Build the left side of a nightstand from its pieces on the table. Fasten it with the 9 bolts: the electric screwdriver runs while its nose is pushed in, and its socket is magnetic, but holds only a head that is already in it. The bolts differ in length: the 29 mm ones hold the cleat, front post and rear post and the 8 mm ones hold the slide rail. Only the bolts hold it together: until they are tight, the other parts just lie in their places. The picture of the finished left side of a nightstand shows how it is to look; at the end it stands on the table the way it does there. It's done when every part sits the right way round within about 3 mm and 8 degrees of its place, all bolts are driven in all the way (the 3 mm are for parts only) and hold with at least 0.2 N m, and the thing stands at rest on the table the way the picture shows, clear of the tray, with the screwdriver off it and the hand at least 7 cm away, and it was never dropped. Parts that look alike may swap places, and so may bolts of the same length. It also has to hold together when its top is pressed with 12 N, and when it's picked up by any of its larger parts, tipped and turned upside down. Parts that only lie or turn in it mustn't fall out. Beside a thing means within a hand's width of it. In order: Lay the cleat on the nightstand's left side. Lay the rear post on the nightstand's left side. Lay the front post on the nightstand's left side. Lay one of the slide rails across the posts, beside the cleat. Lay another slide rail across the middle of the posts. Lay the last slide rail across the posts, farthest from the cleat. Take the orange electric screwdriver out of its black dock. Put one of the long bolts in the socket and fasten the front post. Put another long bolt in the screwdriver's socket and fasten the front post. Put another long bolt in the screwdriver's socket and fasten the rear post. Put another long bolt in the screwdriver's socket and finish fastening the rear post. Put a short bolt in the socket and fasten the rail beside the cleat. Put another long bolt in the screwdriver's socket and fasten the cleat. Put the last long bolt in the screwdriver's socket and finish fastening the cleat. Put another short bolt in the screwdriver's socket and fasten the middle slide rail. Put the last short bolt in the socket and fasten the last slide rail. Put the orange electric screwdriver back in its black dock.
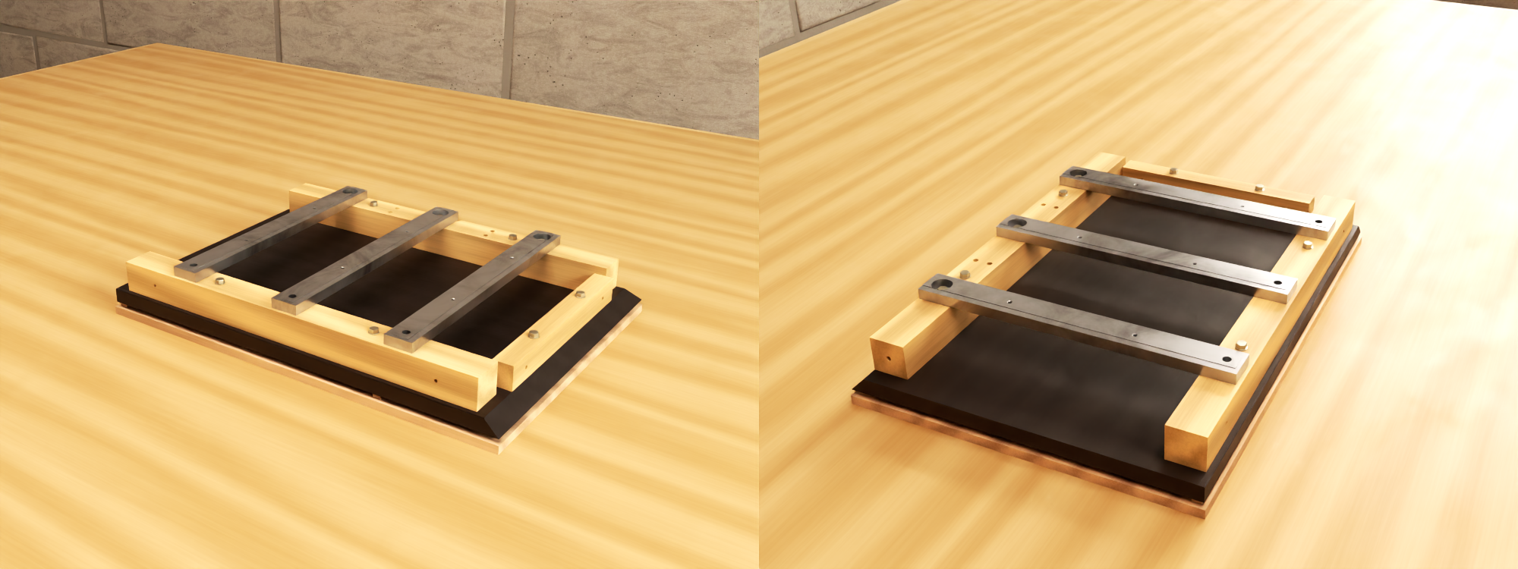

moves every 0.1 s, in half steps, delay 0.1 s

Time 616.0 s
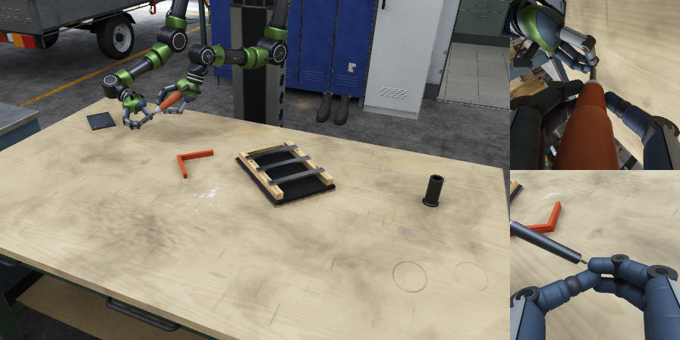C533 R388677605530544415405502468000t500497629i512502630m488504631e409622707 L414658606418557493553571454019t500516644i512479646m488481646e516626673

Ri500501500m500499499
hold
hold
hold
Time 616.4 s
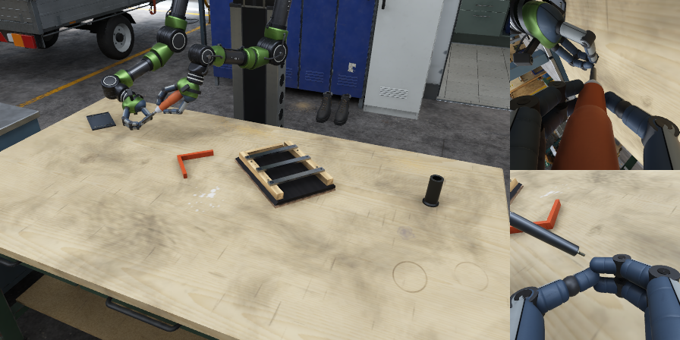C533 R387678606530544415405502468000t500496629i512503631m488504631e409622707 L414658606418557494553571454019t500516644i512479646m488481646e516626673

Ri500499500
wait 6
R499496504503502500500t500502499i500499499m500498499 L506494503
R494494509504506499500t500503498i500498498m500497498 L511492503
R487492516511514497500 L521486501
R480492526517522494500m500497498 L534482500
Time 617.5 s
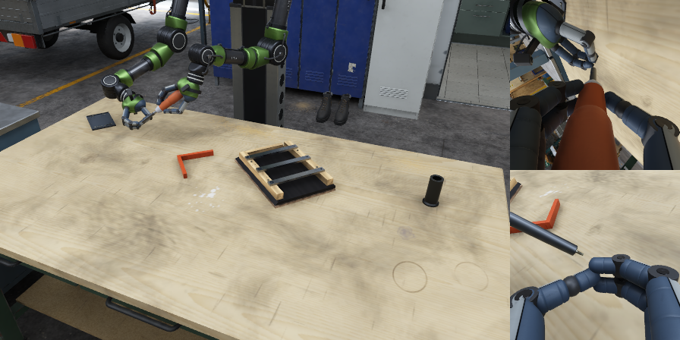C533 R387678607528546416405503470000t500497628i512503630m488504630e410623708 L415657606418557494553571454019t500516644i512479646m488481646e517626674

R473488533523528491500t500500499i500500499m500499499 L549474490500502494500
R468488538525532489500t500498500i500502500m500500499 L564472479499504487500
R465486538525536489500t500492501i500508501m500507500 L576470460498508479500
R463486540527538487500t500491502i500508502 L587474449497510472500
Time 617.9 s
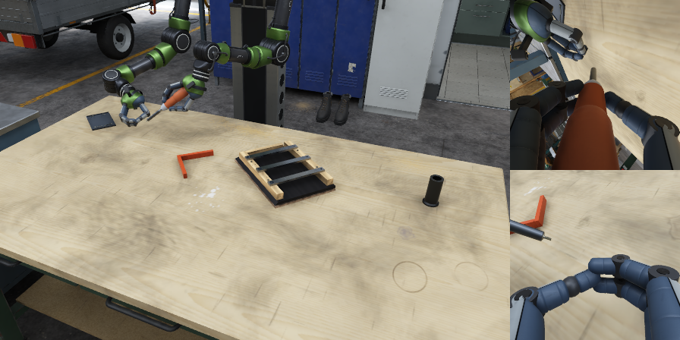C533 R382677612518555418402511485000t500496628i512503629m488504630e414625714 L423654604420560494555569453019t500516644i512479646m488481646e519626673

R463486540528538489500i500507501m500506501 L594476436497512466500
R463486540528538489500 L597476433496512462500
R463486540528536489500t500499500 L600476430494512460500
R463486540527536490500 L599474426496514459500
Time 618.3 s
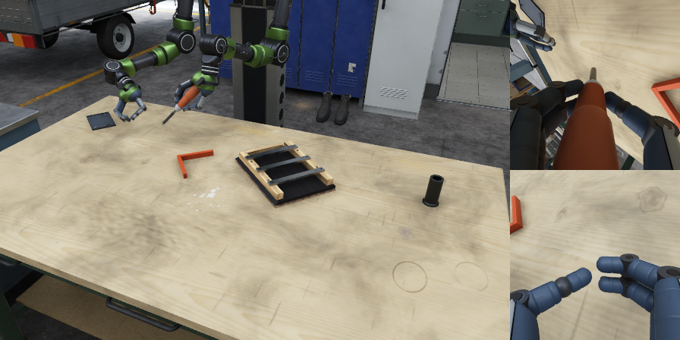C533 R375675618506566426402518508006t500488630i512511631m488511630e418627719 L437651594432573498563557448019t500516644i512479646m488481646e517625667

R462488541528536489500 L600476425496514459500
R463490540528538489500 L602476426496512459500
R463494540528538489500 L600476427496512459500
R463500540528538489500 L600478427496512459500
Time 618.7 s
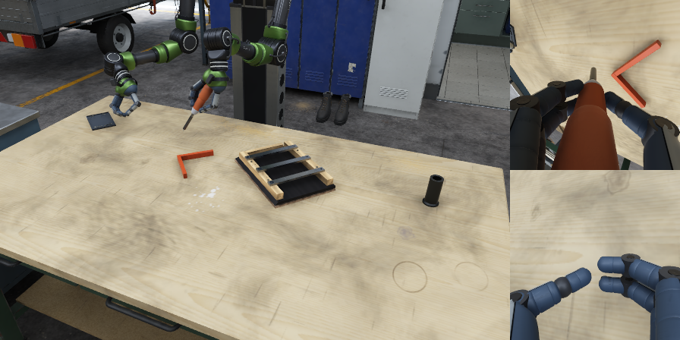C533 R369674624497577437407521530006t500488630i512511631m488511631e420627722 L453648582449586500570541442019t500516644i512479646m488481646e515622659

R461504540527538490500 L600480427496514459500
R461508540528538489500 L602480426496514459500
R461512540528536489500 L603480427494514460500
R459512541528536489500 L603480427494512460500
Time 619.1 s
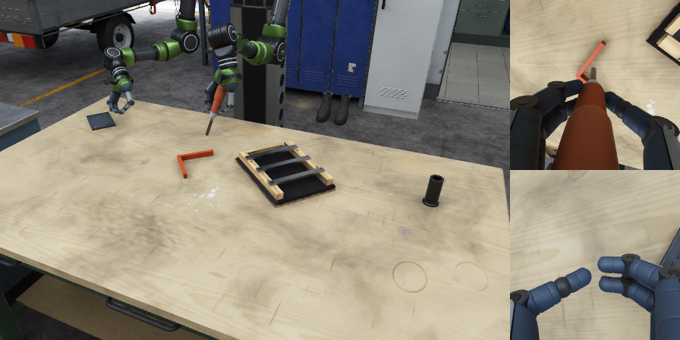C533 R362675631490587451417520552006t500488630i512511631m488511631e420627722 L470645571470595501573524436019t500516644i512479646m488481646e513618651

R458512540528536489500 L599482429496512462500
R459512541528538489500 L592486430497512463500
R461514540528538489500 L579498443497510469500
R461514540528538489500 L561510456496508476500
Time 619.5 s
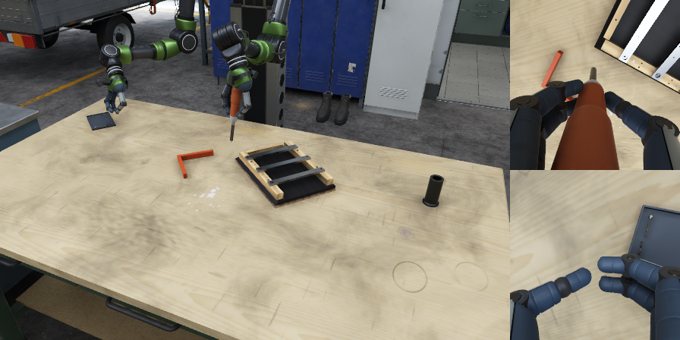C533 R356678637488594468431516570006t500488630i512511631m488511631e418627721 L485643559490599501571508430019t500516644i512479646m488481646e514615644

R462514536527534490500 L539522474496504484500
R465512535525532491500 L521532487497502492500
R472510528521526493500 L510532496
R479506521516520496500 L506526500
